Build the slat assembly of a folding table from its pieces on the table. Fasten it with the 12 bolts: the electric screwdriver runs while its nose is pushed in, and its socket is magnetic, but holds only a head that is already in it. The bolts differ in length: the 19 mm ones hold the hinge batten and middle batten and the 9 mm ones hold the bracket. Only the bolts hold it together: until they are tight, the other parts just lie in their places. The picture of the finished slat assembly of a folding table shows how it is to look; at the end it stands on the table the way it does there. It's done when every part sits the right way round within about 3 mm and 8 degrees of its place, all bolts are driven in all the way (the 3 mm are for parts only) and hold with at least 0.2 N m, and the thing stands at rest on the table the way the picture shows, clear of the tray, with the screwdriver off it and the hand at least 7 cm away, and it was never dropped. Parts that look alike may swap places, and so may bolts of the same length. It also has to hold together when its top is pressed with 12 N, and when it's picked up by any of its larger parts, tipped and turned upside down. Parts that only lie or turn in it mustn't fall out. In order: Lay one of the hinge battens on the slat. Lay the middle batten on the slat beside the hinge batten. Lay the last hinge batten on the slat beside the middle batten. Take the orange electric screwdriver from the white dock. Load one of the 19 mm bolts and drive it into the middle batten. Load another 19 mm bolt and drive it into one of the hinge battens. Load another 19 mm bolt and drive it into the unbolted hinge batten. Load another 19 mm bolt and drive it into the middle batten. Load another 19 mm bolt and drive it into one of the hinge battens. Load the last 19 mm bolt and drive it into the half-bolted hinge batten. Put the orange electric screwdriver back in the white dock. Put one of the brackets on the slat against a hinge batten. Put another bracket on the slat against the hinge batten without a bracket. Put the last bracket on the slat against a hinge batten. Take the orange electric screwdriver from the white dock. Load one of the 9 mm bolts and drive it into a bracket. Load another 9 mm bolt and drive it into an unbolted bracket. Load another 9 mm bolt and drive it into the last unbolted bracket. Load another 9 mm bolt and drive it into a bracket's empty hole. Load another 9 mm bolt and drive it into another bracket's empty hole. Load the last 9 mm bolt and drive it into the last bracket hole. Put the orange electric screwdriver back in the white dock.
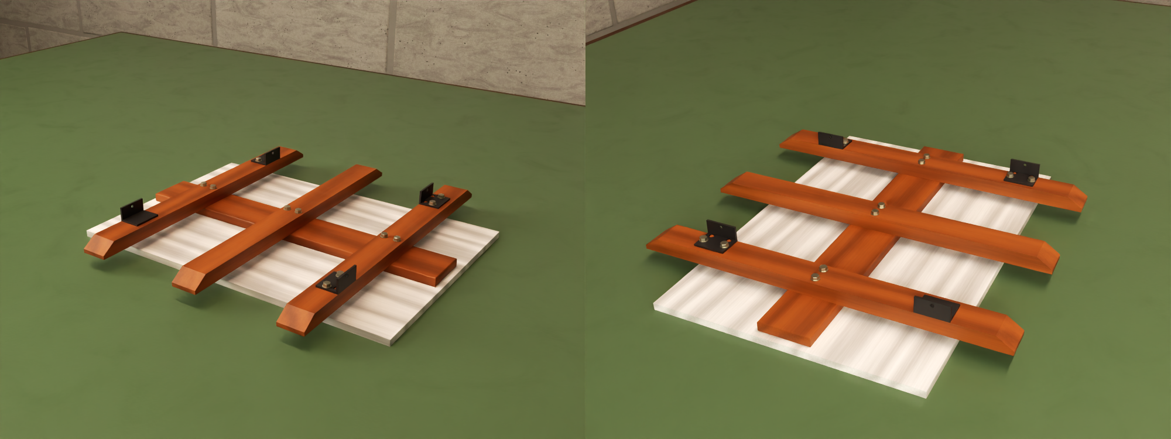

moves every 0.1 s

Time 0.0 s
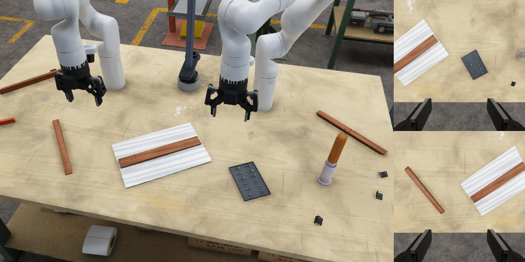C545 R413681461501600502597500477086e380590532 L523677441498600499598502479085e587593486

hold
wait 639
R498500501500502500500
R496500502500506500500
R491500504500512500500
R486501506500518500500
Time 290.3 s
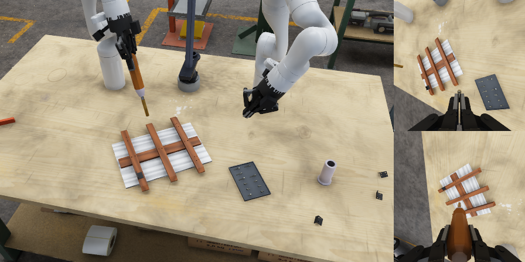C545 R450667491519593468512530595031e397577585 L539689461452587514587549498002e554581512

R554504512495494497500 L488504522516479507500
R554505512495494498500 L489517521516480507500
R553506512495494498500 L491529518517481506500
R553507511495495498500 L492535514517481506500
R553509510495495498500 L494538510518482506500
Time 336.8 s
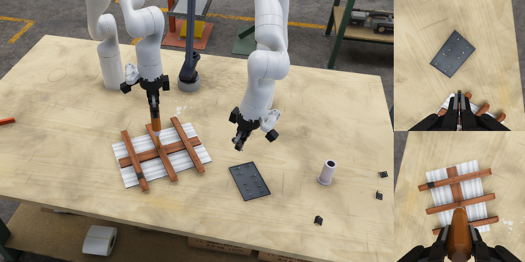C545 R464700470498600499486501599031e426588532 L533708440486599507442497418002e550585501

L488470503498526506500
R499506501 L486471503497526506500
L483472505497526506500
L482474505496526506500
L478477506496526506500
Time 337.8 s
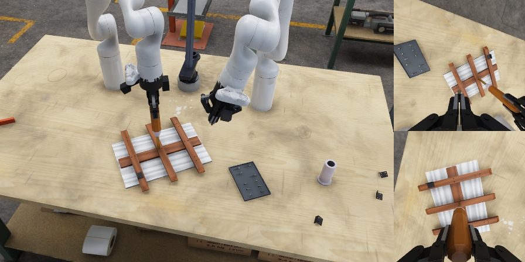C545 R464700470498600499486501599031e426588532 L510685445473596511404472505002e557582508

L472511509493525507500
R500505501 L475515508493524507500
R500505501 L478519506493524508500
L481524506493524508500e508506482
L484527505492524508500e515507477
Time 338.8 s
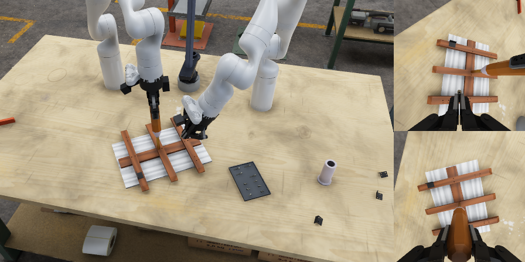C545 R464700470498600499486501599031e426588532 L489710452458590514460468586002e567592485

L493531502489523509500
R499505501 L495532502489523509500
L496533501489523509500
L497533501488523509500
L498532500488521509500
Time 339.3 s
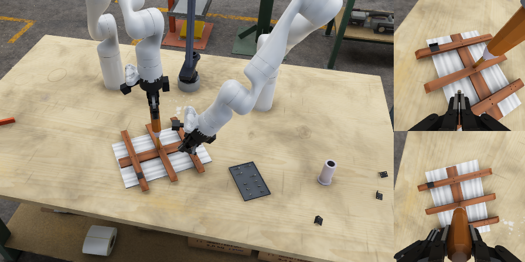C545 R464701470498600499486501599031e426588532 L486727453450585516506484599002e577607466

L499532500489520508500
L499530501491517507500
L499527501493511505500
L500522500496506503500
L501517500
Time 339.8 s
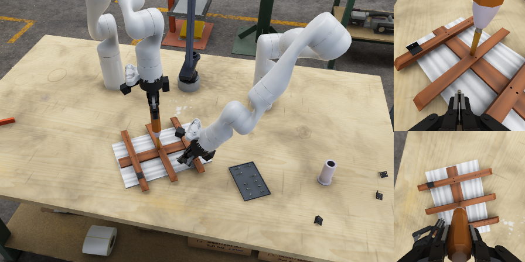C545 R464701470498600499485501599031e426588532 L485742454445582518533501595002e582623453

R499505502 L501511500499500500500
L500507501
L500504501
hold
L500502500
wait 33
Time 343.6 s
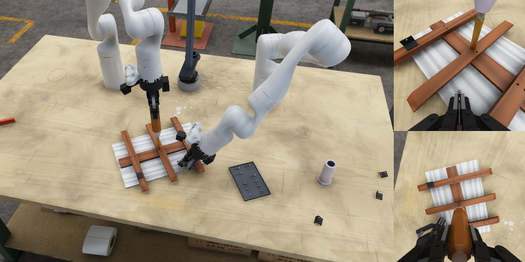C545 R464701470498600499486501599031e426588532 L486745454445582517533502594002e582625452

hold
hold
hold
hold
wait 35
R500504501
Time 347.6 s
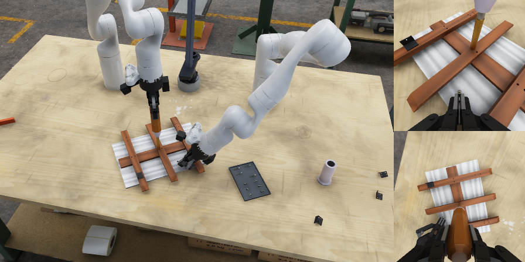C545 R464701470498600499486501599031e426588532 L486745454445582517533502594002e582625452

R500503501
R500499500
R500494500
R500485500501500499500
R501472500501499497500
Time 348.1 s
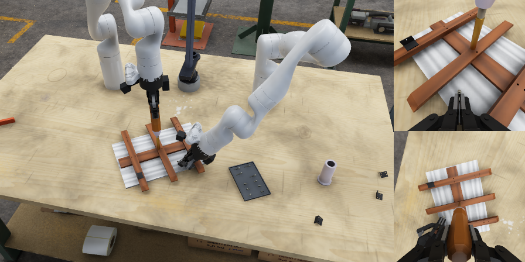C545 R464700470498600499486501599031e425588532 L486745454445582517533502594002e582625452

R503460500500498493500 L500501500
R504455501500496490500 L500499500
R507451501500496487500 L501493500
R512451503500495486500 L502485501501500500500
R518456506499495485500 L507477503502499501500
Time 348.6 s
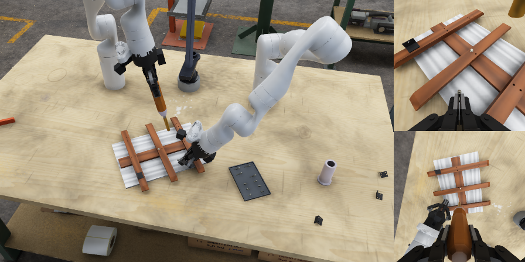C545 R468675471518598501480503598031e417583540 L486742454445582518533501594002e583623453

R524463507499495485500 L513471506503498501500
R528478509499495485500 L521469509503497502500
R531495510498495485500 L528473514504496502500
R532513511498495484500e489499502 L535480518506495502500
R528528509498496484500 L539485521506496503500
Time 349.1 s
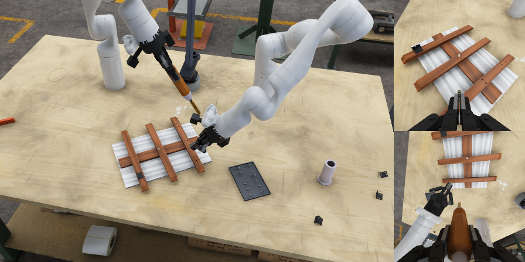C545 R483667476544590501472513595031e411581544 L499728460442579519526496596002e599614465

R522539506498496484500e486505485 L542491522506496503500
R516545504498496485500e478510473 L543496523506496503500
R512544503498497487500e475514466 L543501522506496502500
R512539502498498489500 L542505522506496502500
R512530502499498493500 L539508521506497502500
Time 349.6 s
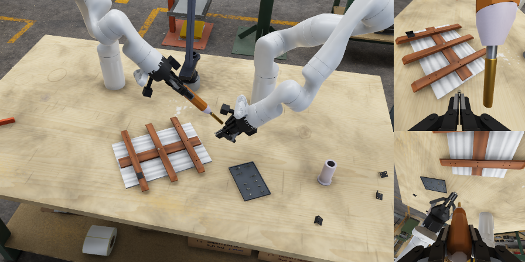C545 R492687478564577501471523593031e402587531 L519726470437575522520488597002e623615479

R511522501500499497500 L534511519505497502500
R509513501 L526510515505498502500
R505506501500500499500 L517507510503499501500
R501502500 L510505505502499500500
L504501502
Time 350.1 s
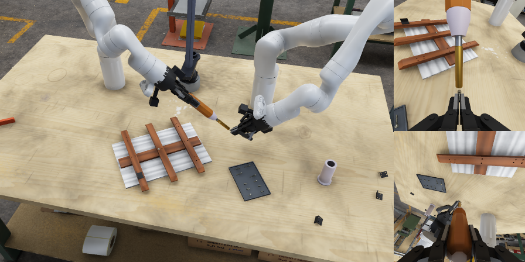C545 R496696478567574501471525592031e401590525 L534731478434571524516481597002e635620486

L501500500
R500499500
hold
hold
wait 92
R501500500
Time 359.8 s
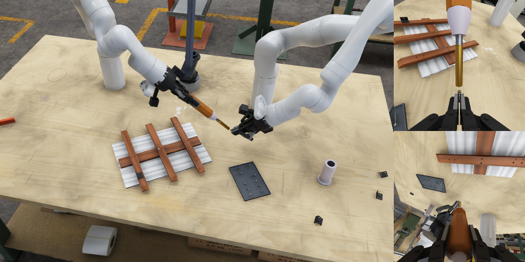C545 R496696478567574501471525592031e401590524 L534731478434571524515481597002e634620486

R502501500
R503502501
R502502500
R503502501
R503501500
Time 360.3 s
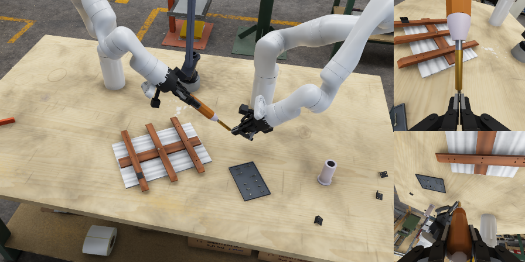C545 R498698478567574501471525592031e402591523 L534731478434571524515481597002e634620486

R503501501
R502502500
R503503501
R504504501
R505504501
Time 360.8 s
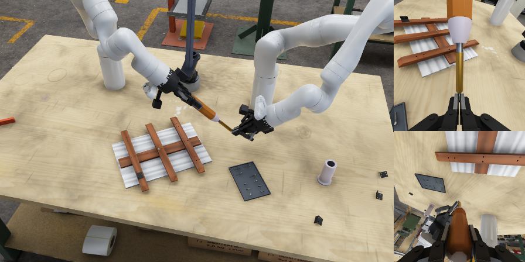C545 R499699479568574501471525592031e402591522 L535731478434571524515481597002e634620486

R505504501
R504504501
hold
R503501502
R501500502
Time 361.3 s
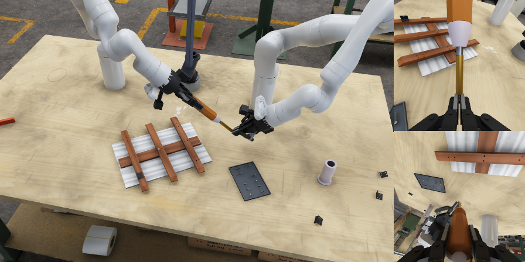C545 R500699478567574501471525592031e403592522 L535731478435572524515481597002e634620486

R500500501
R500499501
R500499501
hold
hold
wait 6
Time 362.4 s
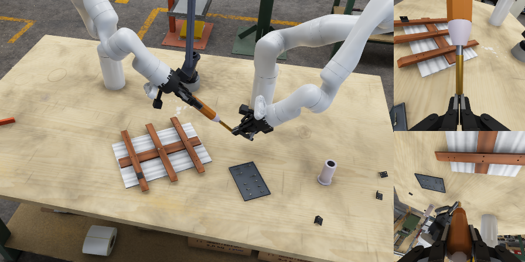C545 R499699479567574501471525592031e403591522 L534731478434571524515481597001e634620486

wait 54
R500500500
L499500500500500500503
R500499500
R499499500
R499498500
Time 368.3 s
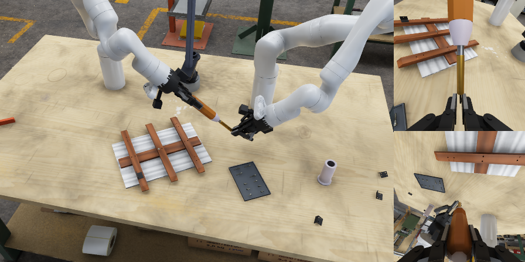C545 R499699479567574502471525592031e403591522 L534731478434571524515481597008e634620485

L500499500
L502498499
R499498499 L505495498
R498497499 L509491495501498499500
R495495499 L512488493503496498500
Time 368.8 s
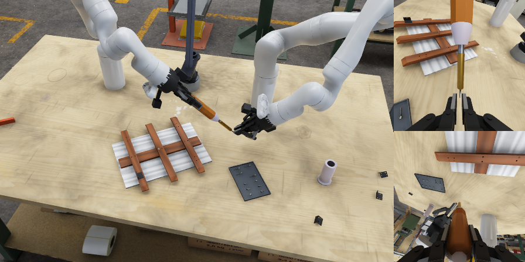C545 R498698479567574501471525592031e402591523 L537728477435572524513480597008e634618488

R490491498500500501500 L512489492507492495500
R483487497500500503500 L511491491510487492500
R474483493500500507500 L507494491513483490500
R465482491500500511500 L505498490514481488500
R458481487499500515500 L503499491514480488500
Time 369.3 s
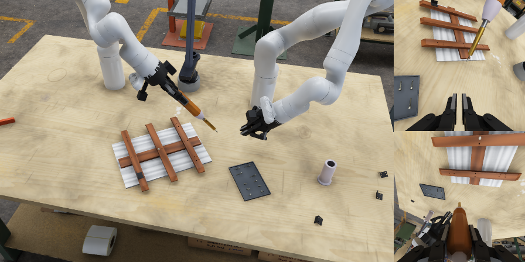C545 R487691476559581501468522592031e404586532 L541725472440577522485462591008e625606492

R455482486499500517500 L503500491513480488500
R454484484499500518500 L503501491513479488500
R453486483499500518500 L502501490512479489500
R453489483500500518500 L502500489512479489500
R453492483499500518500 L502501490512478489500
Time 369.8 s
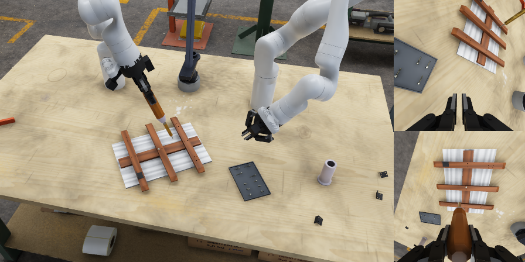C545 R460683467527596500463510592031e408584537 L543725466450584520440450562008e609597491

R455499483499500518500 L502501490511478489500
R458505484499500517500 L502501490510478489500
R465513487500499515500 L502501490510477489500
R475518490500500512500 L502502491509477489500e470490500
R486519495500500507500 L502502490509478490500
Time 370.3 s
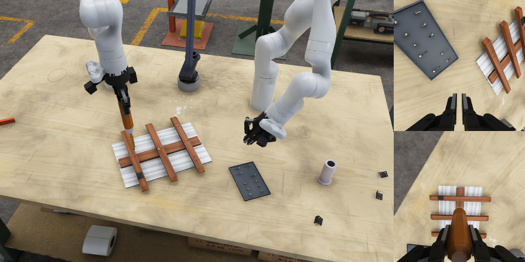C545 R442688460501600500461500592031e412586531 L544727461459590517412456520008e594592491

R494516499 L501501490508478491500
R498510500 L501501491507478491500
R499506500500500501500 L501502492507478491500e474494501
L502502491507478491500e468495499
L502502491507477491500e464496500
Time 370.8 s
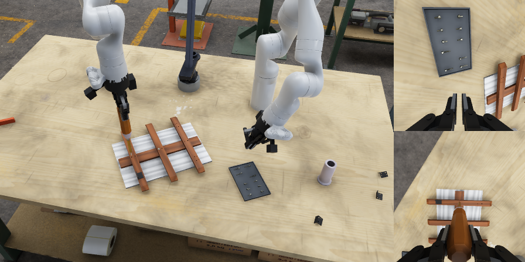C545 R440693460499600500461500592031e413587530 L546728456467593514407471476008e581589490

L501502489506476490500e462496501
L501503490506475490500e462498500
L501503490505475491500e463500500
L501503491505475491500e463501501
L501503491504475492500e462503501
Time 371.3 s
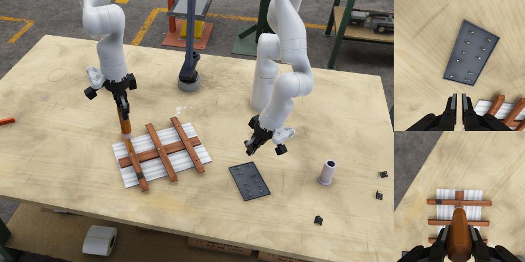C545 R441693460499600500461500592031e413587530 L547729451477597511426490433008e561589490

L501504491504474492500e462505500
L501505491503474492500e462507500
L501505491503475492500e460508501
L501504491502475492500
L501504491502476493500
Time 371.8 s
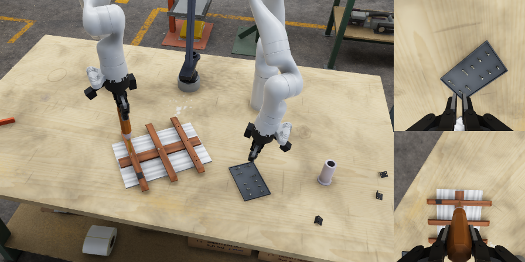C545 R441693460499600500461500592031e413587530 L548731447486599507466502406008e542592490

L501505492501476493500
L501506493501475493500
L501506493500475494500e473510501
L502507493499475494500
L501509495499476494500
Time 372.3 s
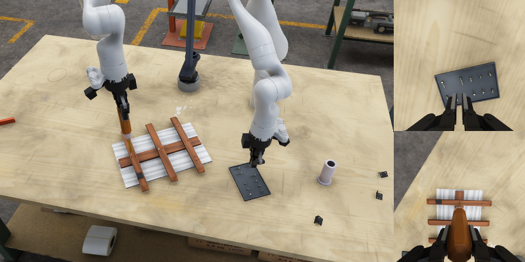C545 R441693460499600500461500592031e413587530 L548734444495600503512504401008e529597491

L501512496499479495500
L500514497499485497500
L500515499500492498500
L500514500500496499500
L500510500
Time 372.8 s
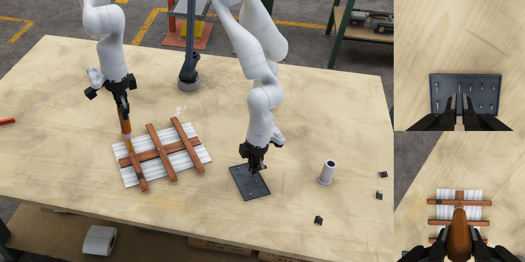C545 R441693460499600499461500592031e413587530 L548741443499600502532502405008e521603488

L501506500
L500502499
hold
hold
L500500500
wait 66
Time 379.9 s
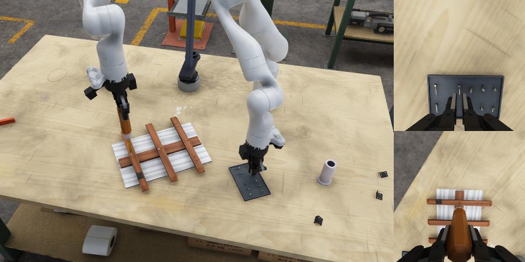C545 R441693460499600500461500592031e413587530 L548742443499600501532502405008e521604486

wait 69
L500501500
R500500500 L500502500
R500502500 L500505500
R500503500 L500507500500499500500
R500503500 L500508500
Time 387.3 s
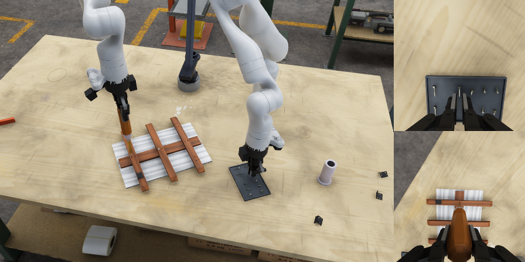C545 R441694460499600500461500592031e413587529 L548744443499600502533502406008e521605485

R500502500 L501507500500499500500
R500502500 L501506500
R500502500 L500504500
R500502500 L499503500
R500502500 L500503500
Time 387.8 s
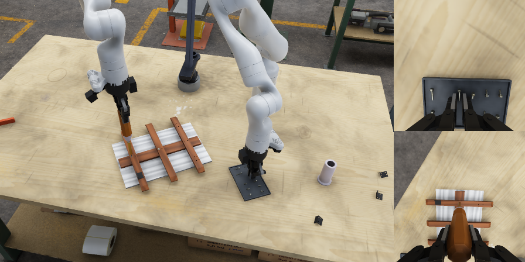C545 R441696460499600499461500592031e413588529 L548747443499600502534502406008e521607483

L500503500
R500500500
hold
hold
hold
hold
L500501500
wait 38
L500501500500500500495
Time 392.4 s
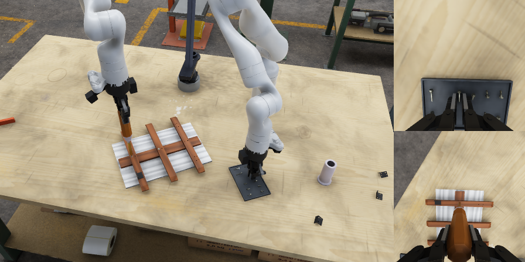C545 R441696460499600499461500592031e413588529 L548748443499600502534502406008e521607483

R500500500
R500501500
R500503500
R500504500
R500505500 L500499500
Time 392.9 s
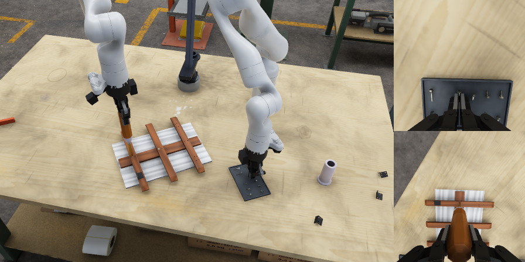C545 R441698460499600499461500592031e413588528 L548748443499600502534502406002e521607483

R500506501e497502496 L500496500
R500506501 L500489500500501500500
R499508501 L500481500500504500500
R499507501 L499473499500510501500
L499467499501516502500
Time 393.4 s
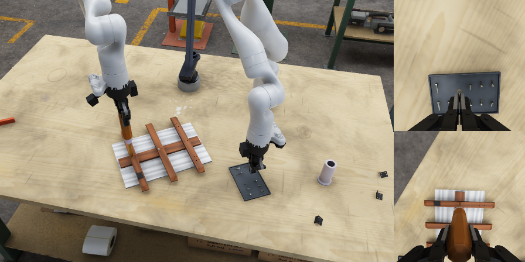C545 R441699460499600499461500592031e412588527 L548738443498600501524502403002e523602488

R499506502 L497463500501522504500
L497461501501526504500
L495460500500528504500
L493461501500528505500
L491461501500528505500
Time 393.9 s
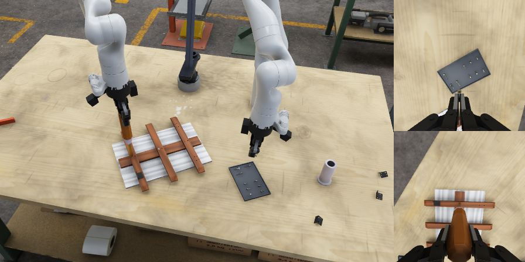C545 R441699460499600499461500592031e412588528 L545717442491600504474502403002e536590499

L489462501499528505500
L487462501499528505500
L486463502499528505500
R499506501 L482464502498528505500
L480466502497527506500
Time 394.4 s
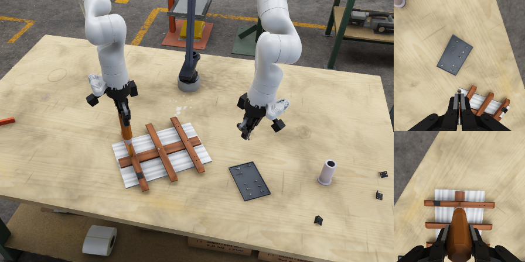C545 R441699460499600499461500592031e412588528 L537697442485599507429494430002e546583508

L476468503497527506500
R500506501 L474470503497527506500
L471473504496528506500
L469476504495527507500
R499506501 L465481504495527507500
